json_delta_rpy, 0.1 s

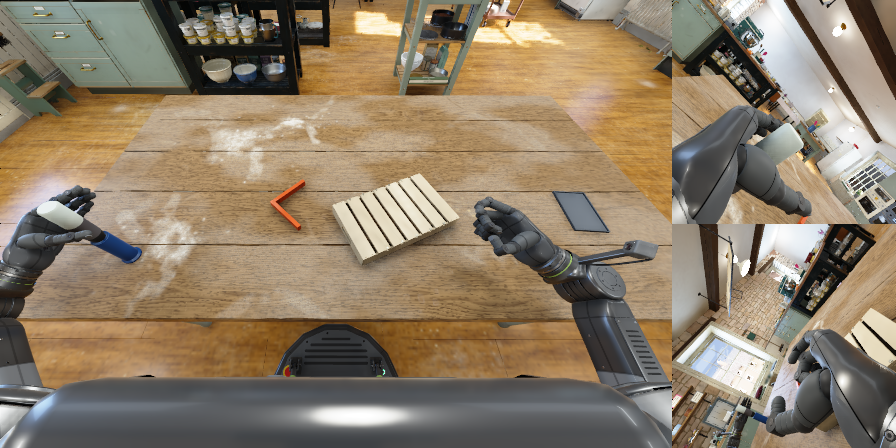R 322 -270 972, -6 97 22, 100 6 0, 30, tips 16 16 107, 16 78 107, 6 44 74, -10 40 66, -21 39 59. L 368 526 948, 49 -86 10, -85 -50 -14, 96, tips 15 12 123, 21 -101 126, 4 -106 125, -13 -107 121, -28 -104 102. Base. Head 0 53. Camera 100 0 1325, 53 0 -85, 0 -100 0

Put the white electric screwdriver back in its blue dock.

{"left": {"position": {"x": -9.9, "y": 17.5, "z": 1.7}}}
